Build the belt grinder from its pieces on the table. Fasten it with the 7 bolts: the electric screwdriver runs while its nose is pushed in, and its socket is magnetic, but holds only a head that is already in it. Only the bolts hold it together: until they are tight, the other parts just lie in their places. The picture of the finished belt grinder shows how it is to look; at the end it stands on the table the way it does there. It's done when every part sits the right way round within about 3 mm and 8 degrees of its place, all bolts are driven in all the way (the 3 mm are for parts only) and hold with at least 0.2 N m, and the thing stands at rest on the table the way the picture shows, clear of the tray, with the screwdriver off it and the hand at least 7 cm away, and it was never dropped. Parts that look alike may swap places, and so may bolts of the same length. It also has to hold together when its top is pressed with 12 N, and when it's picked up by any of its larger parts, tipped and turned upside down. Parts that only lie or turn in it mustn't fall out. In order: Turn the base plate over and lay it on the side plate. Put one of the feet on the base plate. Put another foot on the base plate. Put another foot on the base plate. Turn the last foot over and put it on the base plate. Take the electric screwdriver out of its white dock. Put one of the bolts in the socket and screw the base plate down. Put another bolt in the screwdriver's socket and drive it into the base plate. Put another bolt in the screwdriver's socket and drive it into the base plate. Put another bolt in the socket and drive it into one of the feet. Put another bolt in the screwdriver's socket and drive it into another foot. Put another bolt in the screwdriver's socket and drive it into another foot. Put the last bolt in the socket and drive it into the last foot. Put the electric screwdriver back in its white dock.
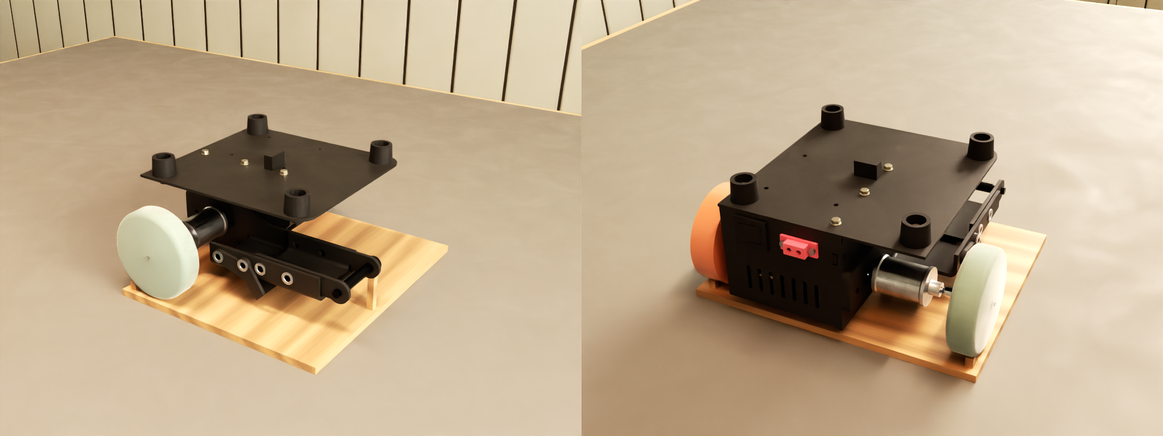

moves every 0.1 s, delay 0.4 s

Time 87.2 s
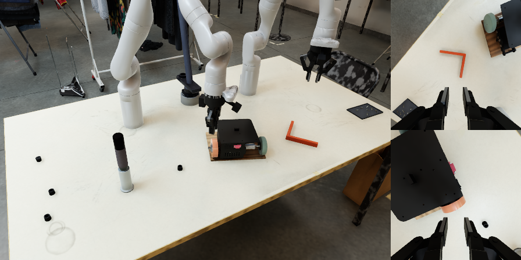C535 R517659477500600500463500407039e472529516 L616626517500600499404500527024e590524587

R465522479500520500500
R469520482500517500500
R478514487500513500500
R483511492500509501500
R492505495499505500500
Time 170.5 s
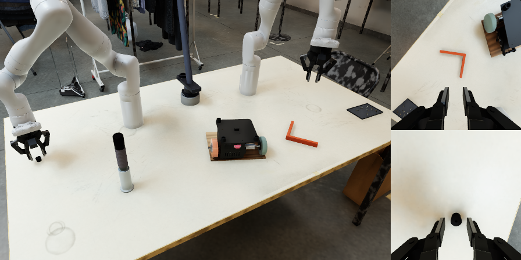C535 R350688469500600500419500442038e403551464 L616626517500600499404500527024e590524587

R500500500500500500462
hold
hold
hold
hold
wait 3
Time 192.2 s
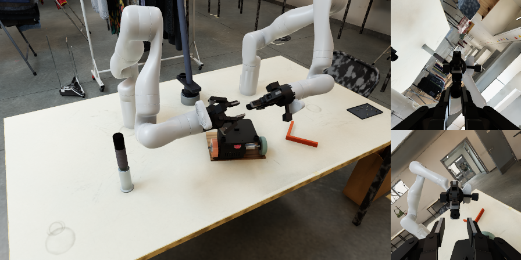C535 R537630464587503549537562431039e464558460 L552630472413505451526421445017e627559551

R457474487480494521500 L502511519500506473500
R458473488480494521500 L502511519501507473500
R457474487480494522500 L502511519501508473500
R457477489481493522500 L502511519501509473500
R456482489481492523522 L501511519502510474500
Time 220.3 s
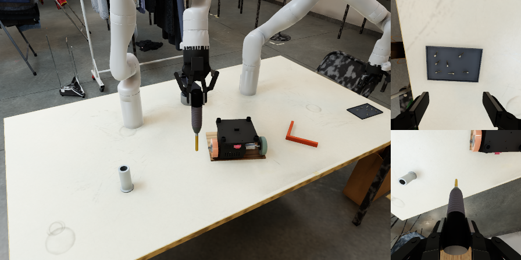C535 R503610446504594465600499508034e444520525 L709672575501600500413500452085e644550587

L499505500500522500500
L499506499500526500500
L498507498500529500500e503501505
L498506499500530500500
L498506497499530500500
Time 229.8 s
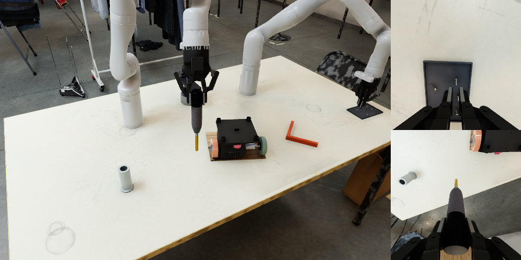C535 R503610446504594465600499508034e444520525 L707685570499600500453500588010e653556599

L500505501500501500500
L501505500
L501505500
L500505501
L500505501
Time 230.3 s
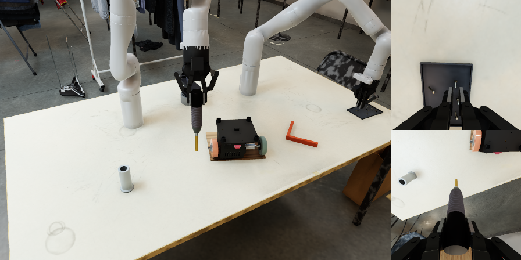C535 R503610446504594465600499508034e444520525 L706688571499600500454500589009e654557598

L500505500
L500505500
L500504500
L500503500
L500503500
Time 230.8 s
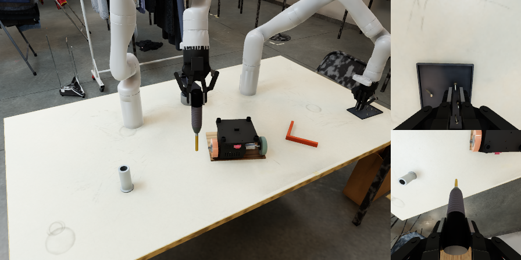C535 R503610446504594465600499508034e444520525 L707691571499600500454500589009e655558598

L500505500
L500500500
hold
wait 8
L500501500500500500491
hold
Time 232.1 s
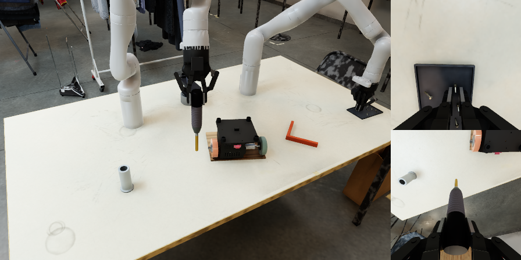C535 R503610446504594465600499508034e444520525 L707692571499600500454500589010e655559598

hold
hold
hold
hold
hold
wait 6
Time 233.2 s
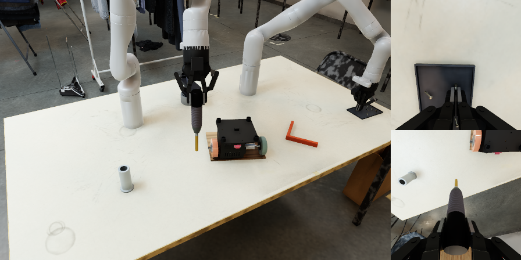C535 R503610446504594465600499508034e444520525 L707692571499600500454500589002e655559598

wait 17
R501498501 L500500500
R504496504501500499500 L500497500
R508493508502500498500 L498493499
R511490513503501497500 L494487497499500501500
R514488518504501495500 L487485494499500504500
R519487521505501494500 L478485492498500507500
R521489524505501493500 L469484488497500510500
R523493527506501493500 L461486486497500512500
R524496527506501493500 L456489483496500514500
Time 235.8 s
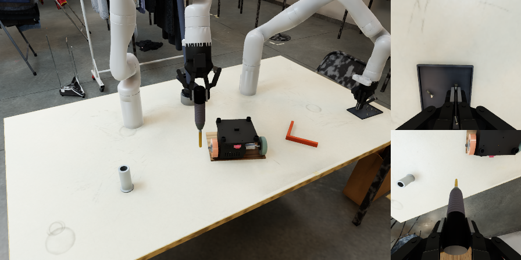C535 R506608449506594468600497507034e444520526 L706689570499600499454500589002e654557599

R525498527506501494500 L454489483496501514500
R525501527506501494500 L454487485496500514500
R525503528506501493500 L453487484496500514500
R524504527506501493500 L452489484496500514500
R525503527506500493500 L452490484496500514500
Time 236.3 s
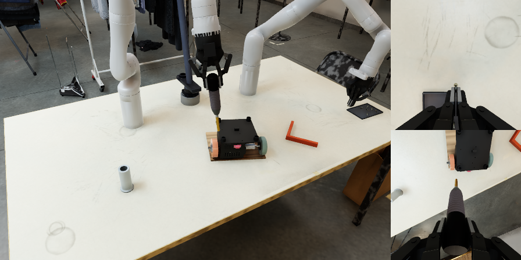C535 R517604461517596476599484504034e442519527 L688682564481598495455496589002e651554601

R525503527506501493500 L452491484496499514500
R524505528506501493500 L452492483496499514500
R524507529506501493500 L451496483497499515500
R525507528506501493500 L450500483497499514500e507508496
R524510527506501493500 L450504483496499514500
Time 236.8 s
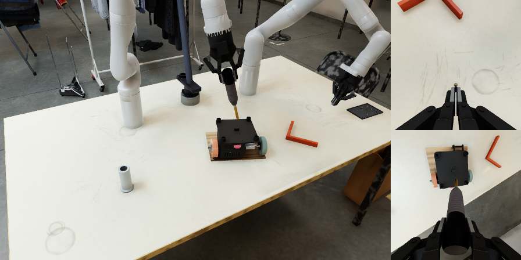C535 R530606475527595486596472501034e443519527 L663676556459590489457491590002e650552603

R523516526507500494500 L451506484496499514500
R522523524507500493500 L452507485496498514500
R521530522507501493500 L452507484497498513500
R519534521506501493500 L453506484497498513500
R518535519505501494500 L452505485497498513500
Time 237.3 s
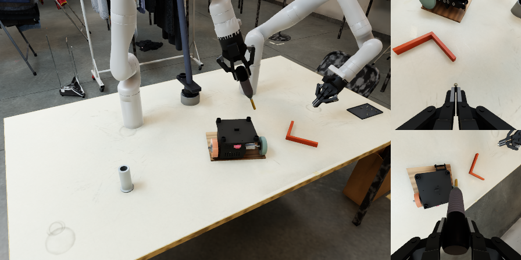C535 R544610489539592495592461495034e445520527 L638674547438577483458486590002e653555602

R516533517505501495500e519505494 L453505486496498513500e515524494
R513528515504500496500 L455506486497498511500
R510522512 L459507487498498509500
R508516508501500499500 L467507489498499506500
R507510506501500499500 L477507492499499503500
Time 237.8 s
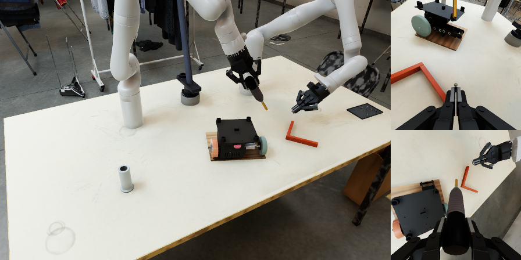C535 R555626501549587504587452489034e452521524 L612677539422559478459480589002e661566601

R505505504 L486505495
R503503503 L492503498
L497502499
hold
hold
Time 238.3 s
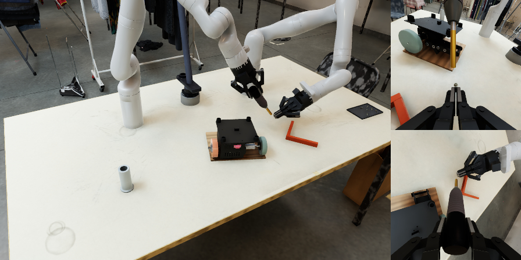C535 R561638507552585507585450487034e460524521 L592681533415546474461477589002e666577595

hold
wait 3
R500499500
hold
hold
hold
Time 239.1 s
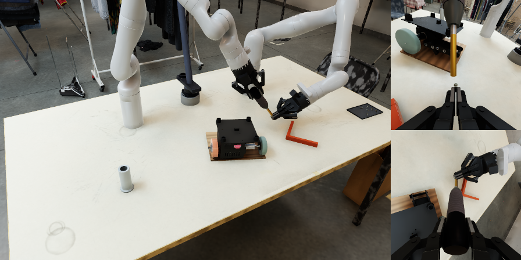C535 R561639507552585507585449487034e461524521 L591681533415546474460478589002e666577595

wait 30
R500501502
R499505505
R499507507
R501505505 L500499500
R503502502 L500500500
R502502501
R502500501 L500500500
R502499501 L500499500
R502499502 L500499500501501498500
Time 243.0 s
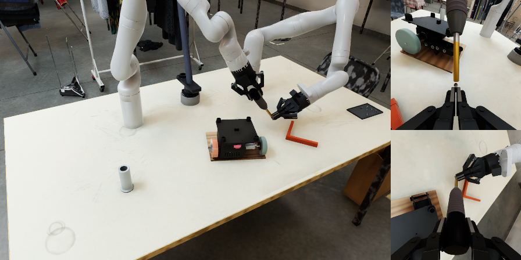C535 R561641509552585507585449487034e462524521 L591681533415546474460477589002e666577595

R502499501 L500499500502502495500
L500498500504503490500
L501497500506503486500
L501496499507504484500
R500500501 L501496499507504484500
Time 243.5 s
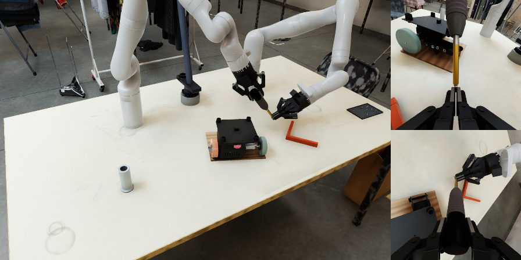C535 R562642510552585507585450487034e463525521 L591681533416547474460477589002e666576595

R501502502 L500497499506503488500
R503505503 L500498500503502493500
R505505504 L499498499501501498500
R506504505
hold
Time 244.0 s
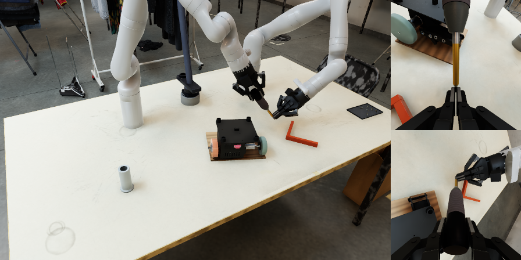C535 R562642510552585507585449487034e463525521 L592680533429568485460478589002e651558586

R503502504
R500500502
R498499501
R497500501501500499500
R498501501
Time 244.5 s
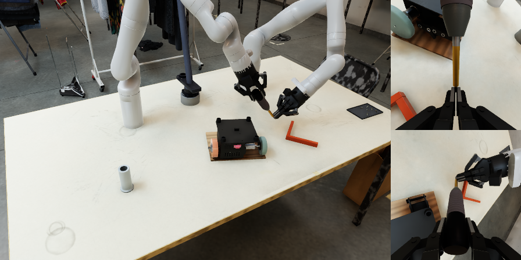C535 R564642510551586507586450487034e465525521 L593680533433574488460478589002e645553583

hold
hold
hold
hold
hold
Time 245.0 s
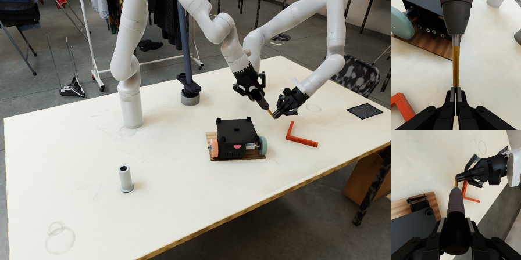C535 R563642510552585507585449487034e463525521 L592680533433573488460478589002e645553583

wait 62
L499500499500500500514
L499500499500500500506
hold
hold
L501499500
L503498500
R498496498 L505496501500499500500
R496493496 L510494502500497499500
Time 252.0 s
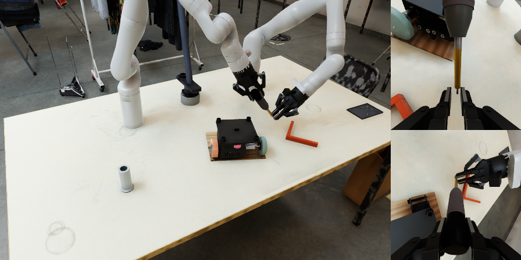C535 R563643510552585507585449487034e464525521 L591680533433574489460478589011e645553583

R494489494500500501500 L517492504501494498500
R494484492498500502500 L525492506502488495500
R493480492497500503500 L532493508503482493500
R493477491496500504500 L539495510505476491500
R494475489496500505500 L543498511506471490500
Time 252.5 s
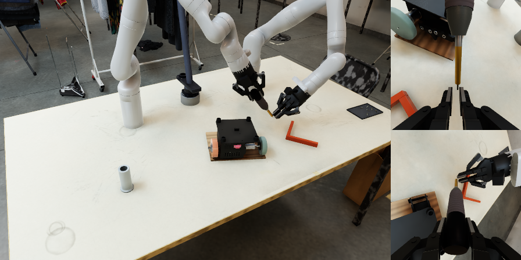C535 R562642510552585508585449487034e463524521 L594679533434574487459478588012e645552585

R494475489495500507500 L545499509507468489500
R494475489494500507500 L545500509507467489500
R495476491494500507500 L545500509507467490500
R494477491494500507500 L542502510508468491500
R494478491494500507500e503500508 L540502508508469493500
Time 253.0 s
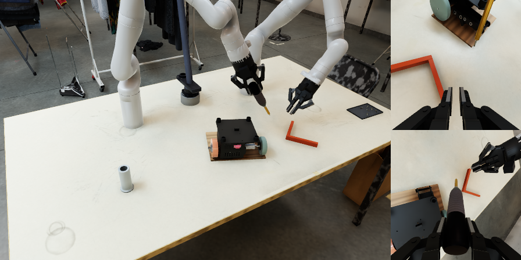C535 R559632505546589503589455490034e458523525 L611676537451583472428480567012e636541596

R495477491494500506500 L538501506507471494500
R495479491494500507500 L537501506507472494500e479494478
R495482491494500507500 L535501505507474495500
R495487491495500507500 L533501504506475496500e482499471
R495490491495500506500 L532501504506476497500
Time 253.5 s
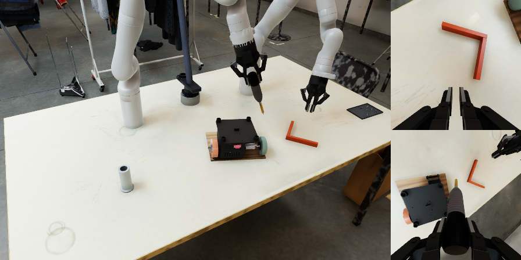C535 R555619500533594493594466494034e458522529 L634676541485593465401489513012e624532598

R494494489494500507500 L531501503506477498500
R494497489494500507500 L532502504506477499503
R494498489495500507500 L531502505505476499500
R493498489495500506500 L532502506505475499500
R493499490494500507500 L532502509505474500494
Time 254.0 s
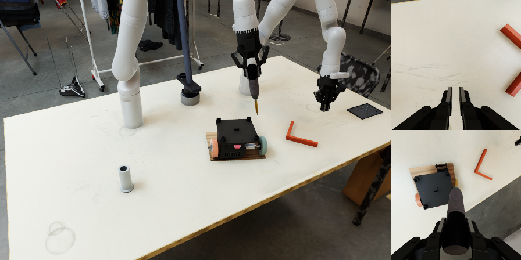C535 R552611495521596483597478497034e461523530 L653677544506596473406497465012e615531586

R494500489494500507500 L534503513505472501500
R495501490495500506500 L535504518504471501500
R495505491495500505500 L536504520503469502500
R497507494496499504500 L538503524503467503500
R498508496498500503500 L540503526502466503500
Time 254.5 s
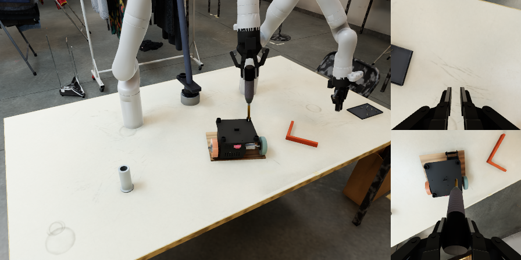C535 R549610490509596473600490499034e467525531 L670677547516598487431502428015e612536571

R498508498499500502500 L541504528501466504500
R499506500 L541504528500466504500e535532489
L541504526498466504500
L540504525497466504500
L538505525497467504500
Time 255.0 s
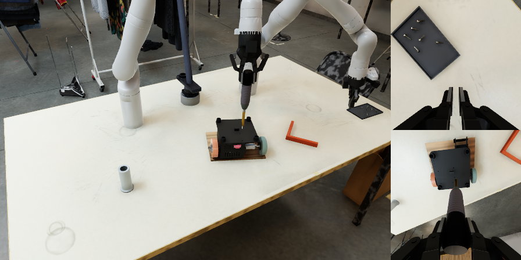C535 R547613486501594466600499499034e471527532 L689679558515599502482504402010e619547558

R500499500 L533506522496471504500
L527509518496477503500
L520509514497484502500
L511508505498491501500
L505506502
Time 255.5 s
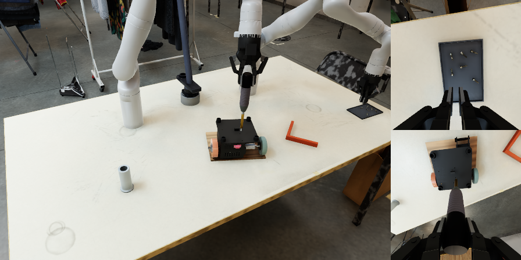C535 R547614486500594466600500500034e472527532 L710681571505600505542503409010e638564558

L502503500
hold
hold
hold
hold
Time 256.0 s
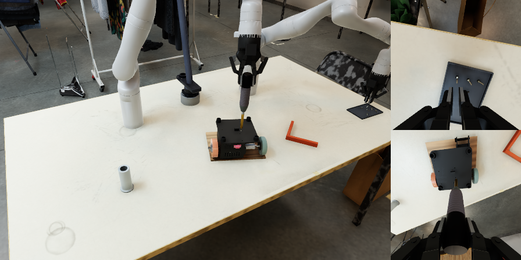C535 R547615486500594466600500500034e472527532 L719685577500600502564501423010e649572563

hold
hold
hold
hold
hold
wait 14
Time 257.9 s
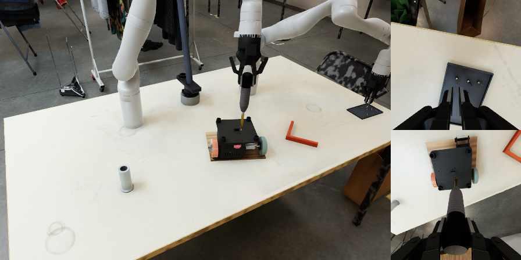C535 R547615486500594466600500500034e472527532 L719685577501600502564501423010e649572563

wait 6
L500501500
L500503500500499500500
L500504500
L500505500
L501505500
L500506500
L501505500
L501505499500499500500
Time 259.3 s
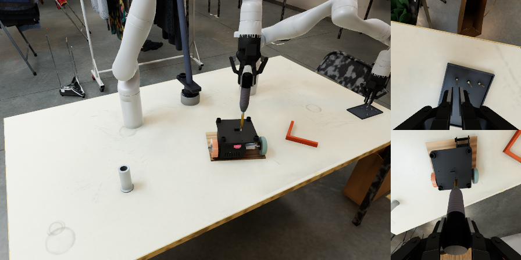C535 R547615486500594466600500500034e472527532 L719686577501600502564501424010e649572563

L501505500
L501505500
L501504500
L500505500
L500504500
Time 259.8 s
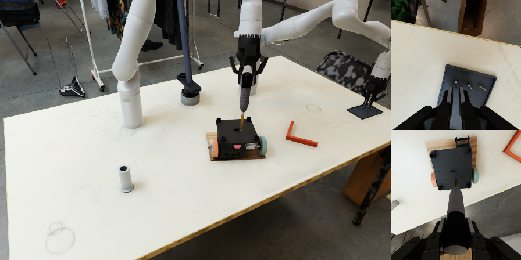C535 R547615486500594466600500500034e472527532 L720689577500600502565501424010e650574562

L500504500
L500504500
L500504500
L500504501e500504497
L500500500
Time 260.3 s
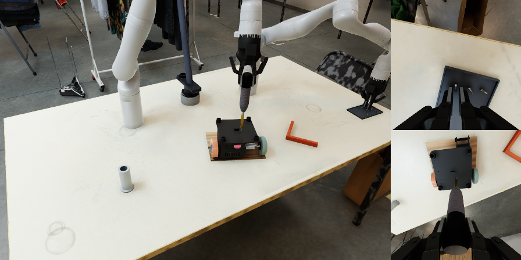C535 R547615486500594466600500500034e472527532 L720691577500600502565501424010e651576562

hold
hold
hold
L500500500
hold
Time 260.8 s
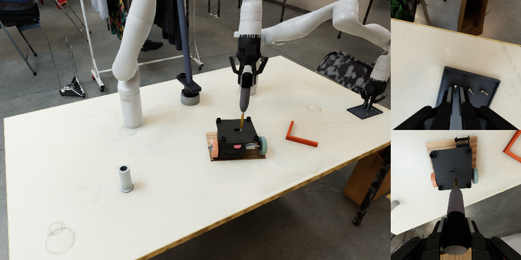C535 R547615486500594466600500500034e472527532 L720692577500600502565501424010e651576562

hold
hold
hold
L500501500
L500501500500500500490
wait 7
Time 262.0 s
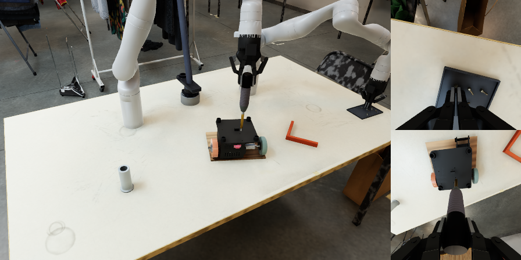C535 R547615486500594466600500500034e472527532 L720692577500600502565501424001e651576562

hold
hold
hold
hold
hold
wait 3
